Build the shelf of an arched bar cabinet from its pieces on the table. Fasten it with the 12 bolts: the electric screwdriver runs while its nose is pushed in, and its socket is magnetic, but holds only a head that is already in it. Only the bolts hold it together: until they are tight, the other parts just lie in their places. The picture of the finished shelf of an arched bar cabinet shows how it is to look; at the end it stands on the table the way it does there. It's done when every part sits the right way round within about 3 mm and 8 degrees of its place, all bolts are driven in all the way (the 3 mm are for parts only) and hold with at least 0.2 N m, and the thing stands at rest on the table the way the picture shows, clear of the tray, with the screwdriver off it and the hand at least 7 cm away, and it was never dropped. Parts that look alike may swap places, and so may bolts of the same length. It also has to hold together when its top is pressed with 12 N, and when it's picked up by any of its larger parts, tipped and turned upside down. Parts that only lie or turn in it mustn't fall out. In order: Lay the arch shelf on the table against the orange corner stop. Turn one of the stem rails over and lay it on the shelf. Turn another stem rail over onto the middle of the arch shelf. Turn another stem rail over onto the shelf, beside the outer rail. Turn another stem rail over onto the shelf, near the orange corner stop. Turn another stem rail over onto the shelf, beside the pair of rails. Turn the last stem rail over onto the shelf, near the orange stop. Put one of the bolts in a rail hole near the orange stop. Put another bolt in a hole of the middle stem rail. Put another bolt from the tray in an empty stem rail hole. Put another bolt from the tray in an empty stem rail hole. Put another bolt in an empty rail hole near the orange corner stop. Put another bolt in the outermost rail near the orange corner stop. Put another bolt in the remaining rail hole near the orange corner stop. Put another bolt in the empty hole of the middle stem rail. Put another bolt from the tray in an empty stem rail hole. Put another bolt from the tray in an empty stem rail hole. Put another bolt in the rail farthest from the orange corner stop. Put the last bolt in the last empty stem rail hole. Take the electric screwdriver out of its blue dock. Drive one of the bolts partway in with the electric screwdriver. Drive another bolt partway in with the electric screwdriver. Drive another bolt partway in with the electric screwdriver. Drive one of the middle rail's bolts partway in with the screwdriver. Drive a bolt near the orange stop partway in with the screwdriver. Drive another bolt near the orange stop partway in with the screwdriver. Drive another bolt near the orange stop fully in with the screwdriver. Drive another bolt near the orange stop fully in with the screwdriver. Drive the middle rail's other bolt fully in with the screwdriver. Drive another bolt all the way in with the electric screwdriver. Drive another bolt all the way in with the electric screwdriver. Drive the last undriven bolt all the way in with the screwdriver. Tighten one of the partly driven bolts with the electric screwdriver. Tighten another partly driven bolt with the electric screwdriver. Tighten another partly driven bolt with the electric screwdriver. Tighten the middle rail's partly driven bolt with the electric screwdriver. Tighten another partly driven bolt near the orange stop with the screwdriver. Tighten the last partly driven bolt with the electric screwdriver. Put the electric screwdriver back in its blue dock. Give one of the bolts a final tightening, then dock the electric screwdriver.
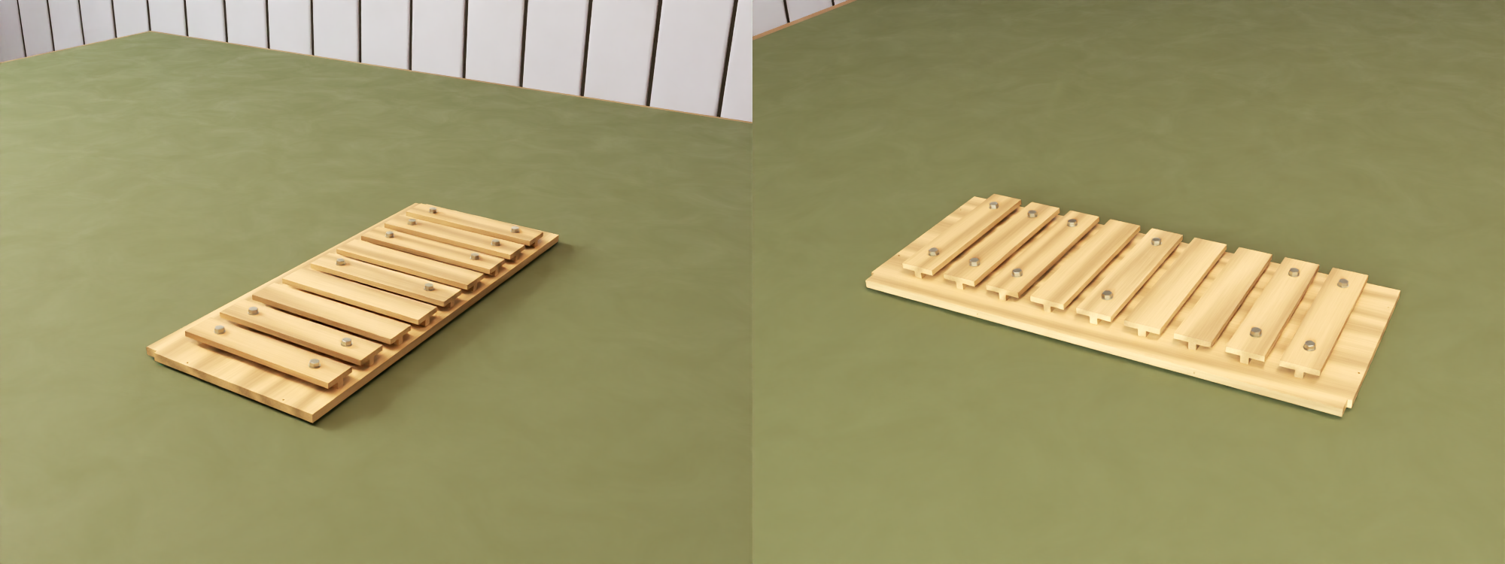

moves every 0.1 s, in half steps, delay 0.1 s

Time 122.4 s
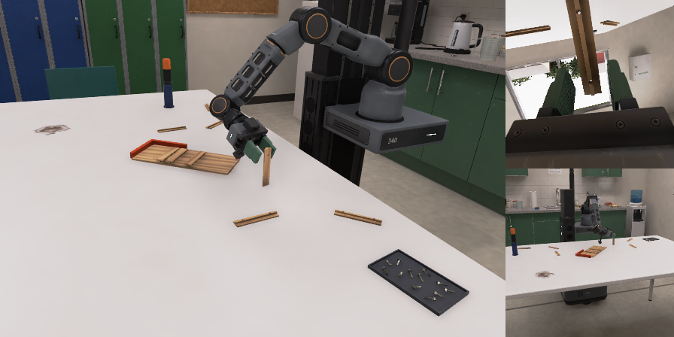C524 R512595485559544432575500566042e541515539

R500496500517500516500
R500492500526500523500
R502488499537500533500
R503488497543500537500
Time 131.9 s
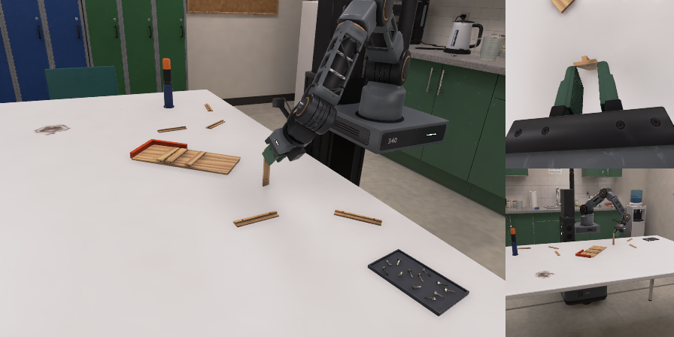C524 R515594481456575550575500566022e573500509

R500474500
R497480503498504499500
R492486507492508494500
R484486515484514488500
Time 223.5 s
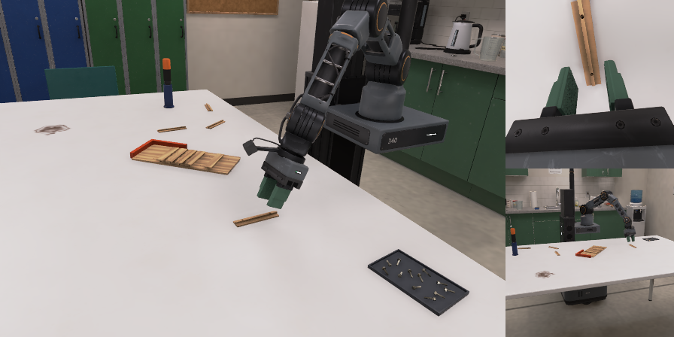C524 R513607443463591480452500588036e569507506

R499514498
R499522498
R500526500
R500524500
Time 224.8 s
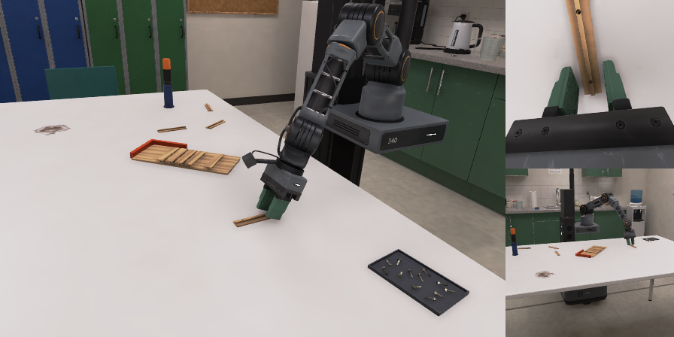C524 R513615443463591480452500588024e568512504

hold
hold
hold
R500500500500500500497
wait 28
R500496500
R500488500
R500478500
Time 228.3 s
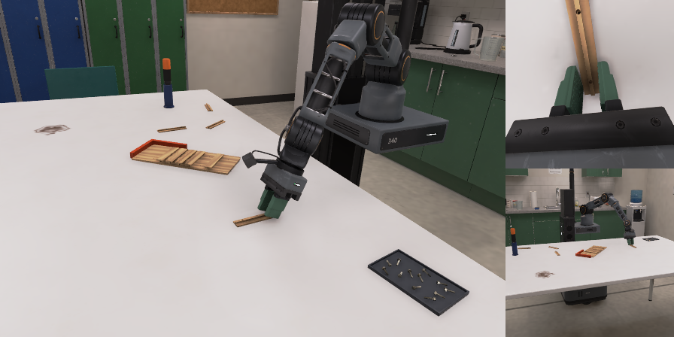C524 R513614443463591480452500588022e568511504

R500474500
R500476500
R502484501499504496500
R505486503498508488500
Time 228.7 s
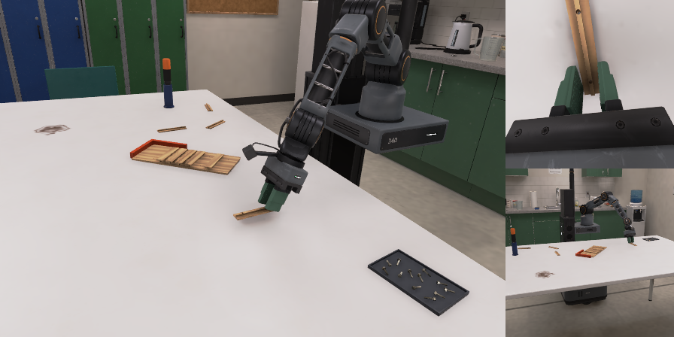C524 R513609443463591480453501588022e569508506

R508482506497514478500
R511472509494520466500
R514464510491528457500
R514460510490532449500
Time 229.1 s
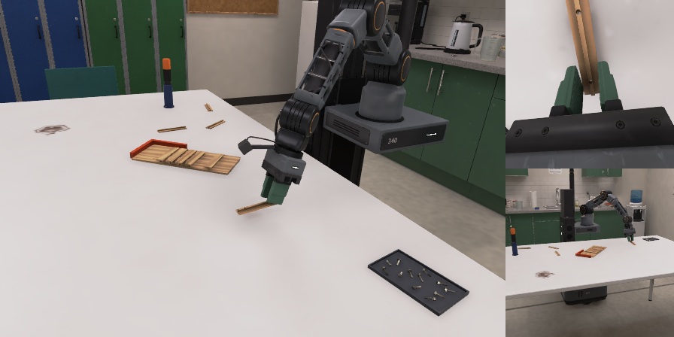C524 R515604445479596480466512593022e567506509

R510462514489534445500
R505464515489534445500
R501466516489534445500
R497470518491534444500
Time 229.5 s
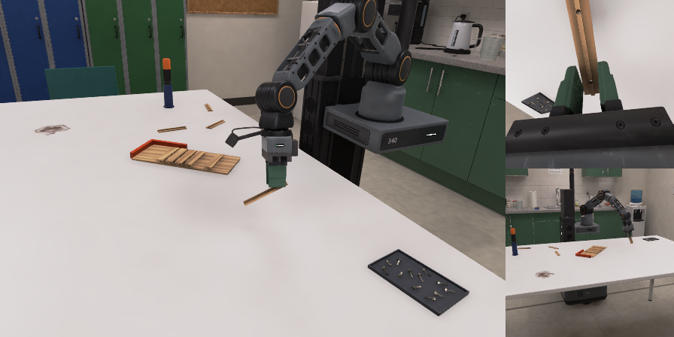C524 R517596447513596474498527596022e561506514

R493476519491534444500
R490478522490534447500
R487482525490534447500
R483484526489534445500
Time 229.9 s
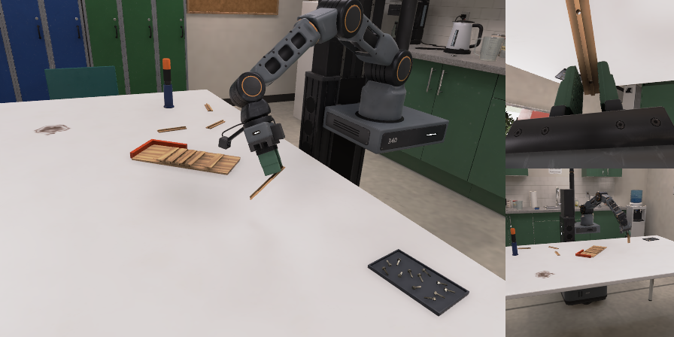C524 R515590452541582460534527590022e553511519

R480490529489534445500
R479494534490534447500
R479496534491532450500
R482502531493528456500
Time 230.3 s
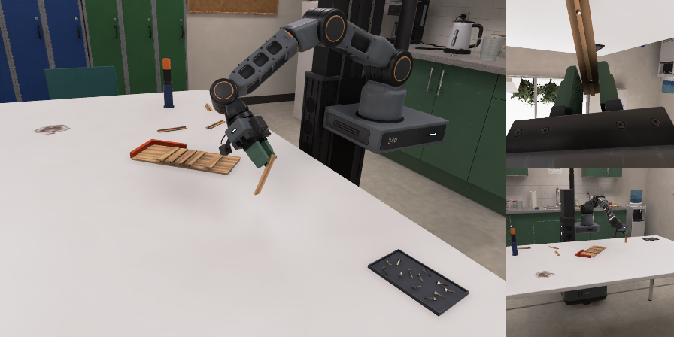C524 R511588458557558442564514576022e545518526

R489512524494522466500
R493522517495514476500
R496524507498506488500
R499520502
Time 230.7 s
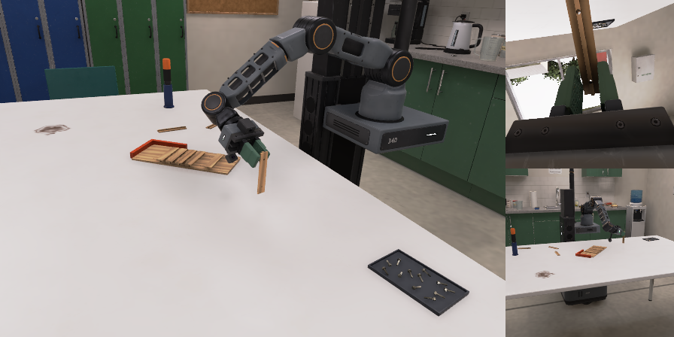C524 R508591463559542431575501566022e542524529

R502510499
hold
hold
hold
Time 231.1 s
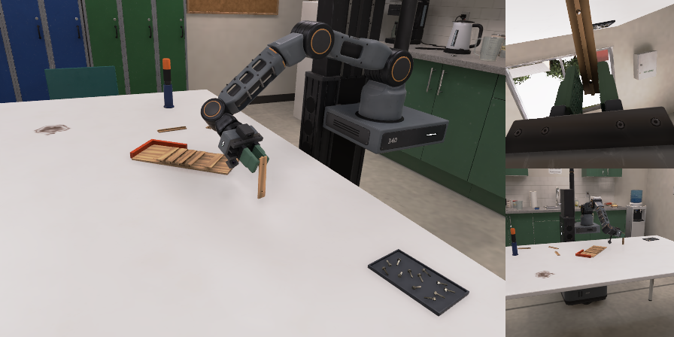C524 R508593463560542431575500566022e542524528

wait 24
R500502500
R499504498501500502500
R501508498
R502508499502500501500
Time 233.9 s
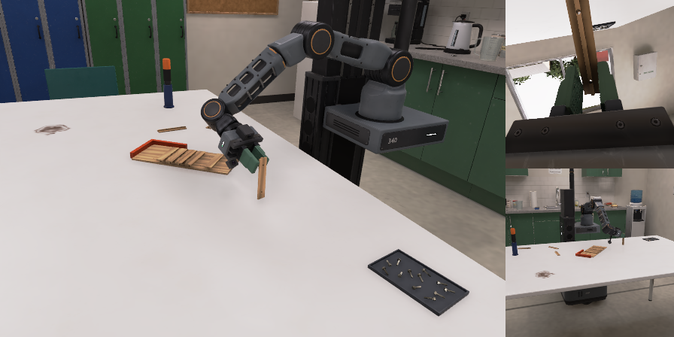C524 R508594463559543432575501566022e542525528

R502506499
R500504500
R500504500
hold
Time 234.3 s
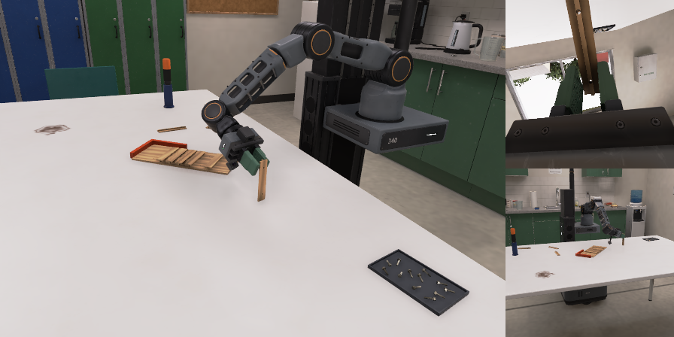C524 R508595463559543432575500566022e541525528

R500502500
R500504500
R500504500
R500500500
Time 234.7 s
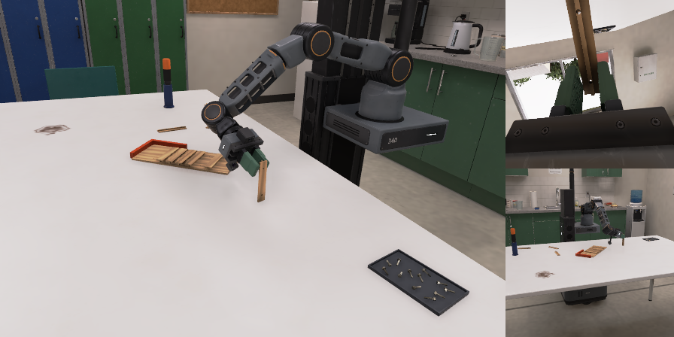C524 R508595463559543432575500566022e541526528

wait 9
R500500500500500500520
hold
hold
hold
hold
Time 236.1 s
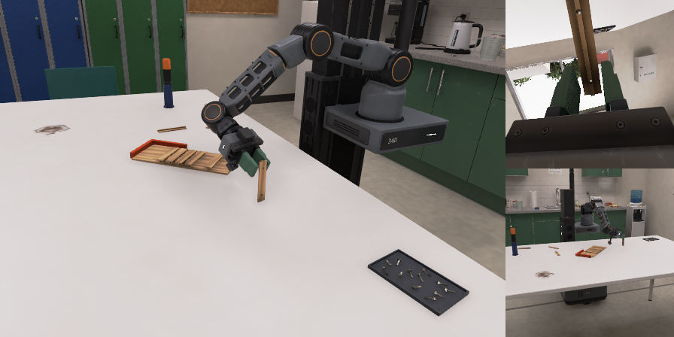C524 R508595463559543432576500566038e541526528

hold
hold
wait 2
R500498500504500505500
R500496500509500510500
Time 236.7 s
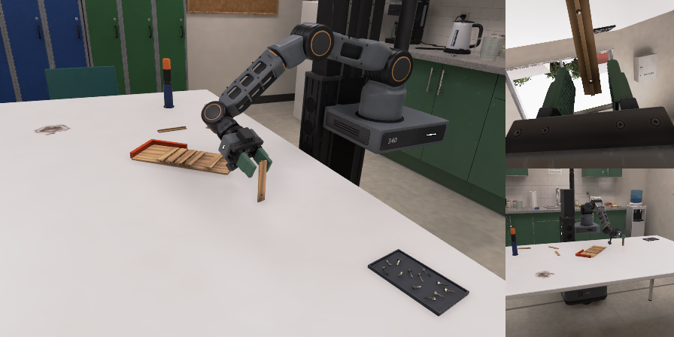C524 R508595463558545432576500565042e542525528

R502494499520500517500
R502492499531502526500
R501488498540500534500
R501488498545500536500
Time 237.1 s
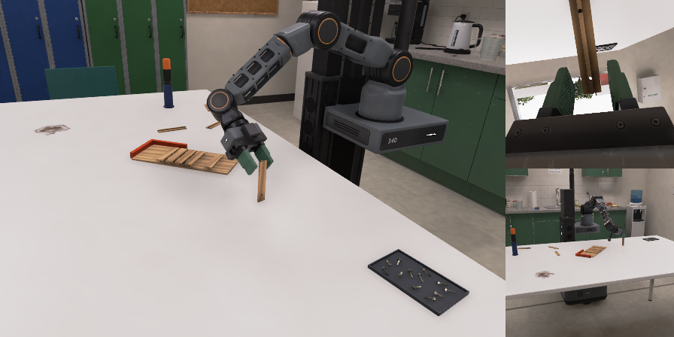C524 R508594463548568444576500565042e547514526

R503490495546500540500
R505492494546500540500
R506494494546500540500
R506496494548500540500
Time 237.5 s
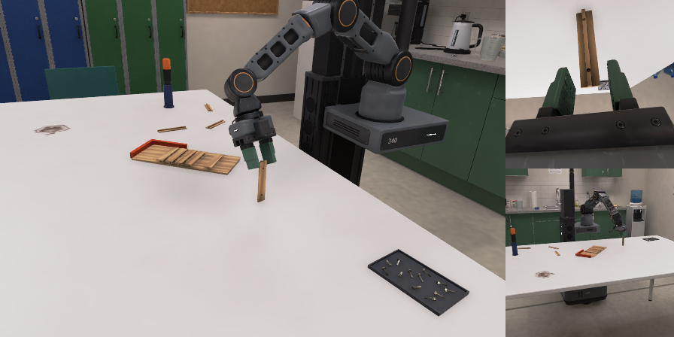C524 R509592462523593472576500565042e556504521

R506496492548500540500
R506500492548500540500
R506502492546500540500
R508506491546500540500
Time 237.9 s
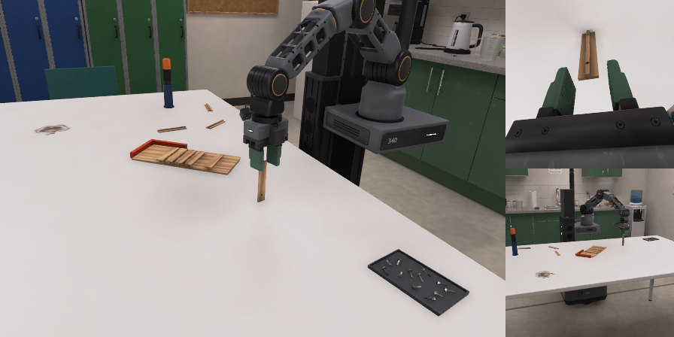C524 R511592460494600506576500565042e565504513

R506508494548500540500
R505510496548500540500
R503512497543500537500
R503512497539500532500
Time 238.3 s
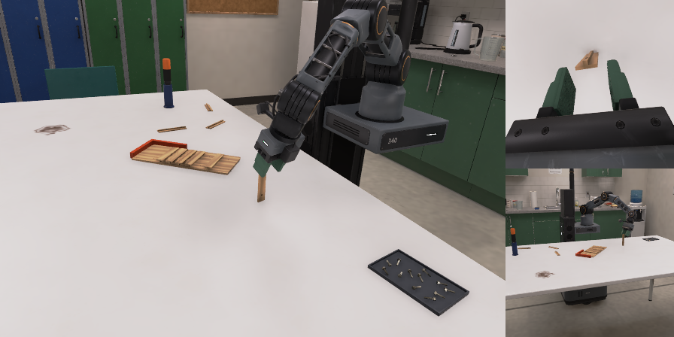C524 R512594459467586538576501565042e570512503

R502508499528500523500
R502506501517500516500
R501502502509500508500
hold
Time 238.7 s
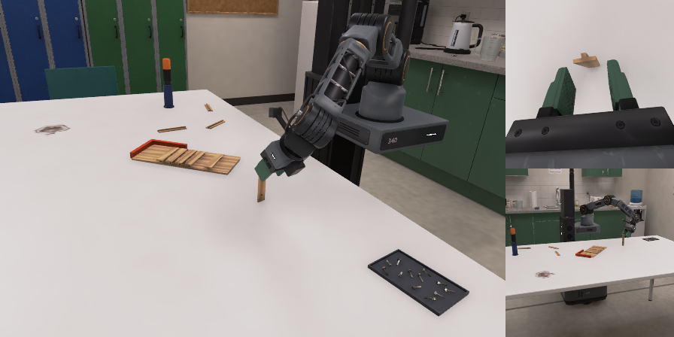C524 R512595459456575550576501565042e572518498

hold
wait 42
R498500501
R497498503
R497498503
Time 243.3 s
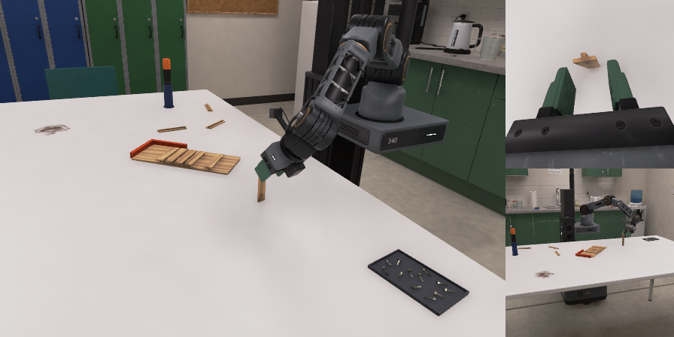C524 R512595459456575550576500565042e572518498

R496500501
R498500501500500500478
hold
hold
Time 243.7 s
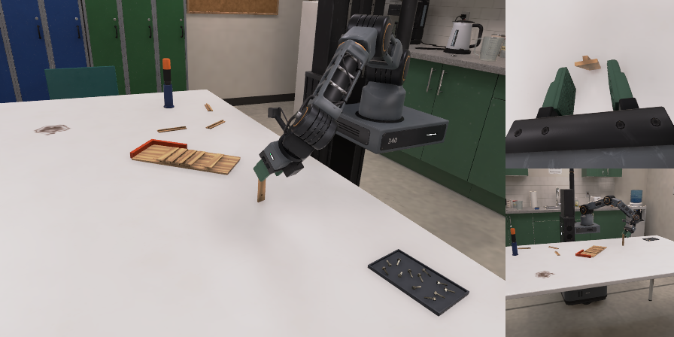C524 R511595459456575550576500565042e572518498

hold
hold
hold
hold
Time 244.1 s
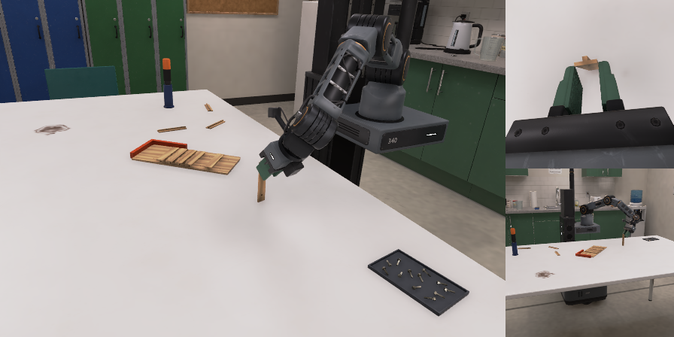C524 R511595459456575550576500565022e572518498

hold
R500500500500500500497
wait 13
R500494500
R500486500
R500478500
R500476500
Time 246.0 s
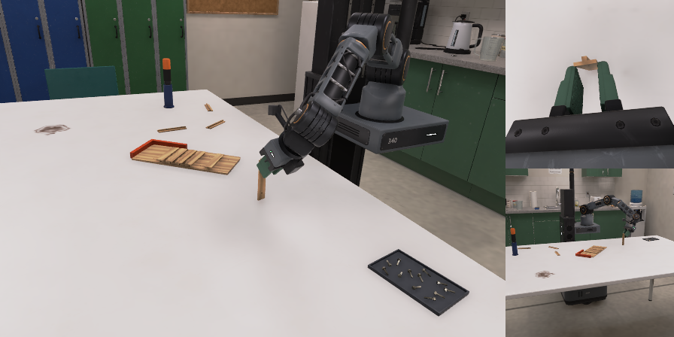C524 R511592459456575550576500565022e572517499

R499478504499502498500
R495484510494506495500
R490486522486512490500
R486482536478518482500
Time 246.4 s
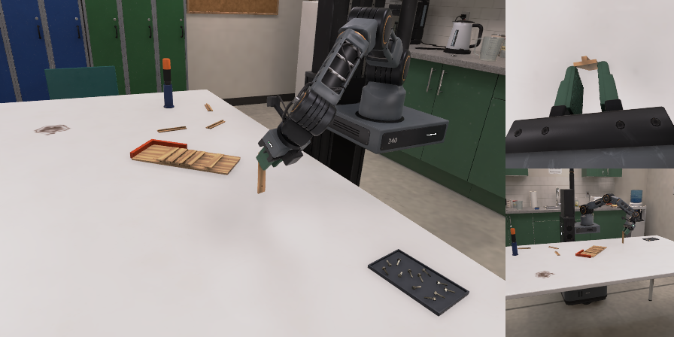C524 R510589461462579548579500562022e571512502

R479476548468524478500
R474478558461528474500
R472488565456532474500
R471498568453534477500
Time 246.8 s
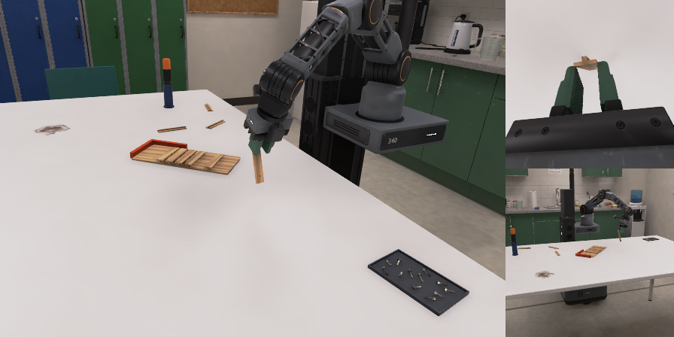C524 R505585474486595529590500544022e565501515

R469506568452532481500
R469512570451532484500
R469518570450532486500
R470520572448532489500
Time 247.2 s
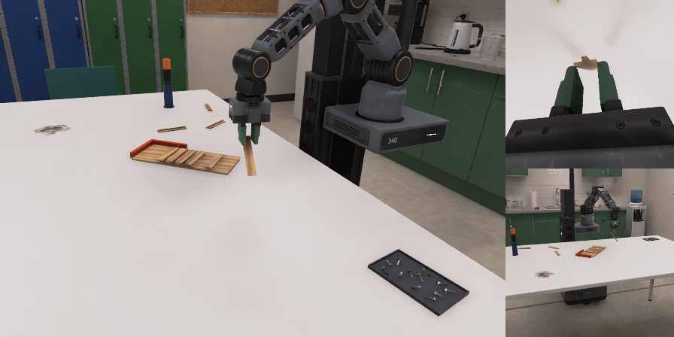C524 R498587489501600494598500521022e559494530

R470524572448532493500
R468528573449534497500
R468530573449532499500
R470534572451530503500
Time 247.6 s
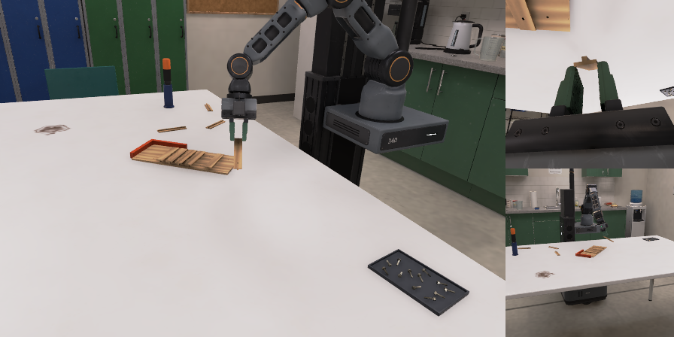C524 R491593505498590456600500496022e554493545

R472534567453530504500
R476534564456528507500
R479534553465522509500
R485534538477516507500
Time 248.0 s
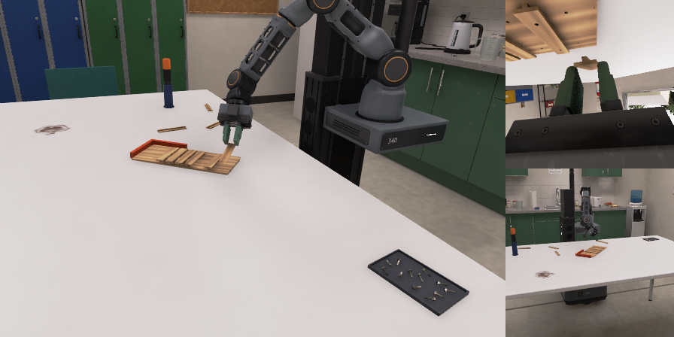C524 R485600519483571432597500476022e547498557

R492532521487510504500
R498524507
R500514500498500501500
hold
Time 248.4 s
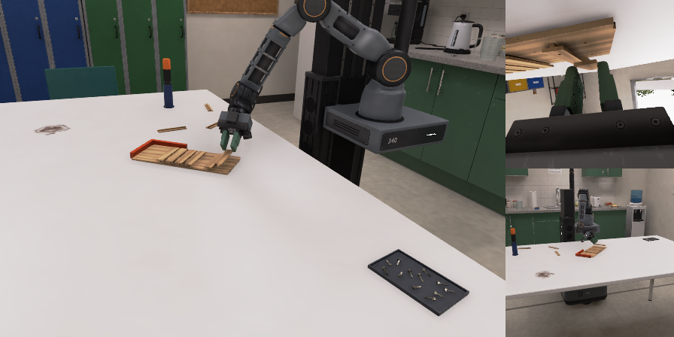C524 R484606521479567428596500472022e543503559

hold
hold
R500500500
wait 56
R500504500501502498500
R500510500503502495500
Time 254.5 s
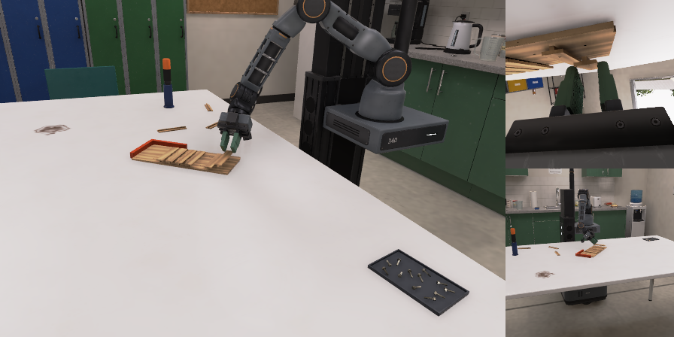C524 R484606521479567428596500472022e543503559

R500512500503502495500
R500510500
R500508500
R500506500502500499500
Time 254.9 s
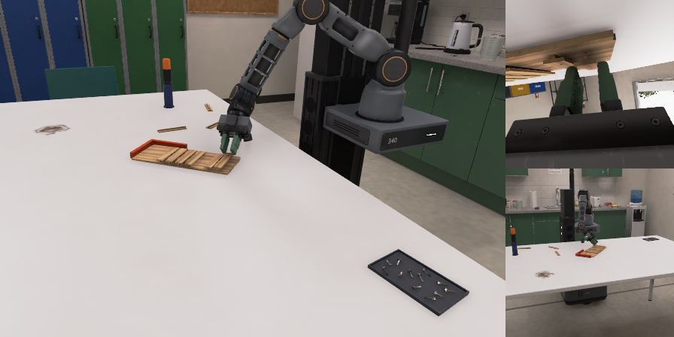C524 R484608521480568430596498471022e542504559

hold
R500500500500500500500
hold
R500500500
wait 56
R500500500500500500505
hold
hold
hold
hold
hold
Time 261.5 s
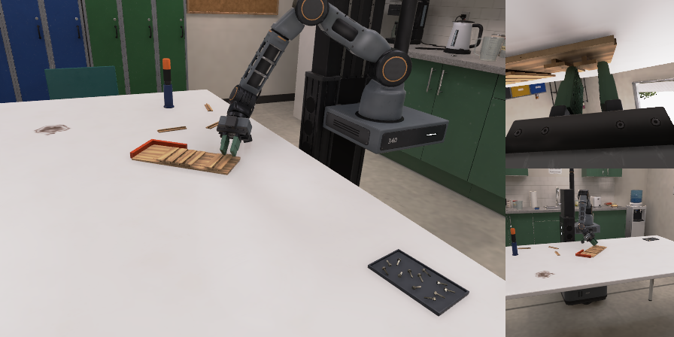C524 R484609521480569430596498471022e542505559

hold
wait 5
R500498500
R500492500
R500486500
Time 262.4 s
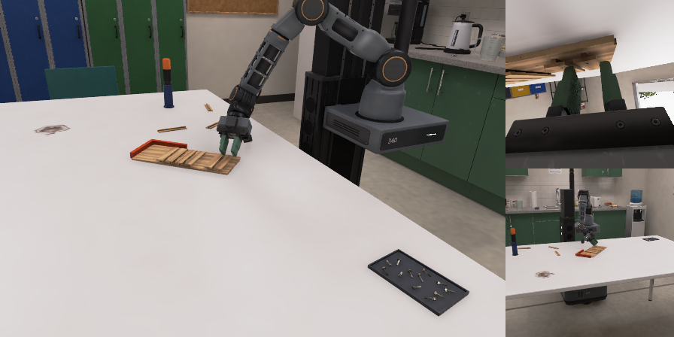C524 R484609521480569430596498471027e543504559

R502484499
R502486499
R500490500
hold
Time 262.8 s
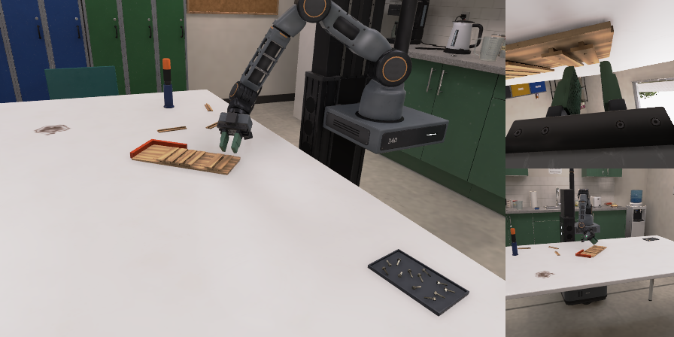C524 R484605521480569430596498471027e544502559

R500500500
hold
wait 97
R500498506504500499500
R498496515511502496509
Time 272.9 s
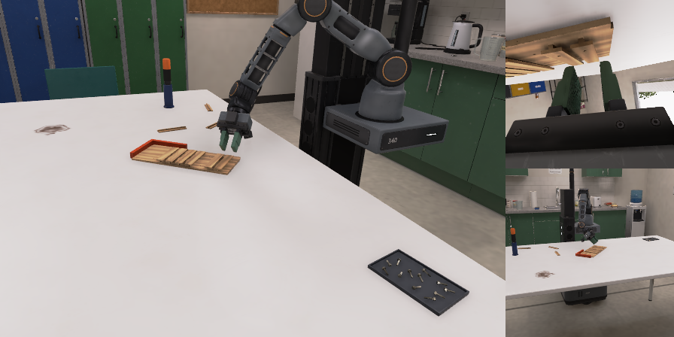C524 R484605521481569430596498471027e544502559

R499492530523504493500
R499490544532504490500
R499490557540504488500
R497494564545506484500
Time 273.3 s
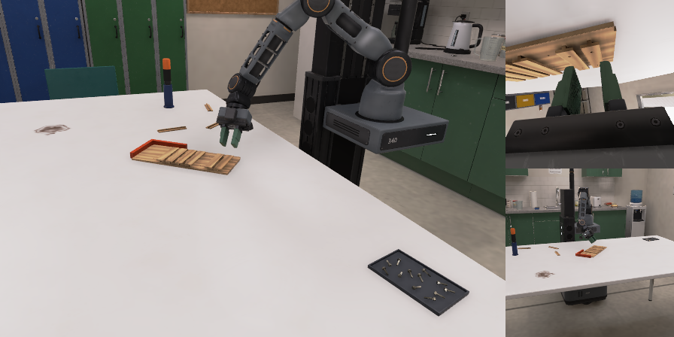C524 R484604529484582445595498468029e548497559

R497498564547508483500
R497498564547508483500
R497498566549506483500
R495500571554506479500
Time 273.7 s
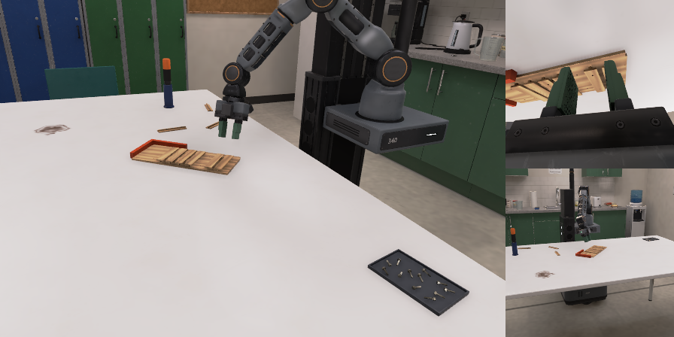C524 R483603543493597477593498463036e548496558

R496500575556508477500
R496500575557510476500
R498500568552508478500
R497498557544508480500
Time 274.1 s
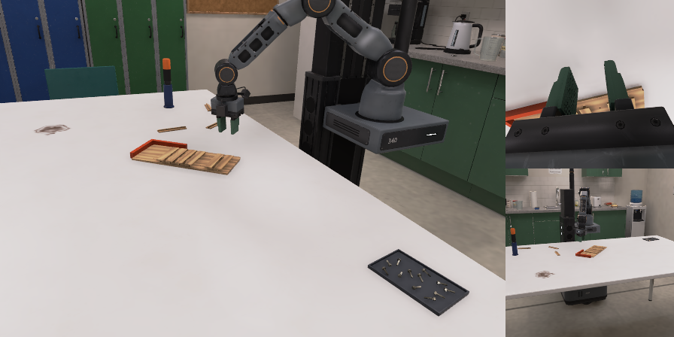C524 R482603559509598517590499457036e544502556

R498498540533506486500
R499500525522502491500
R500500513511500495500
hold
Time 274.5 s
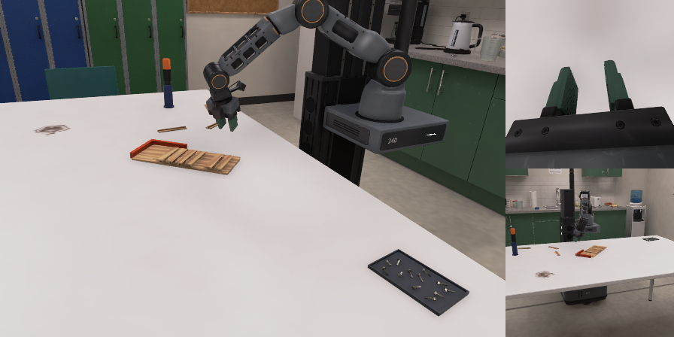C524 R482603567519591536589500454036e541507555

R500500500502500499500
hold
hold
hold
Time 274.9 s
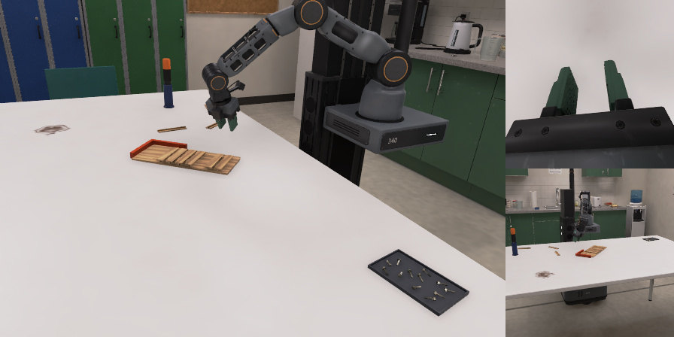C524 R482603567519591537589500454036e541507555

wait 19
B496500500
B484500500
B470500500
B457500500
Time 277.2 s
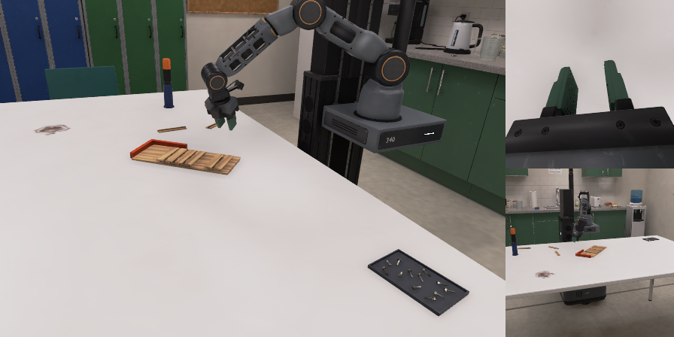C524 R479603573519591537589500454036e538507561

B448500499
B443500499
B443500500
B447500500
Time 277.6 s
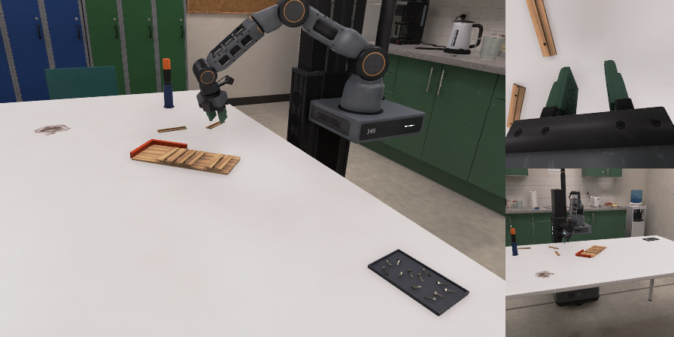C524 R469603594519591537589500454036e528507582

B456500500
B469500500
B483500500
hold
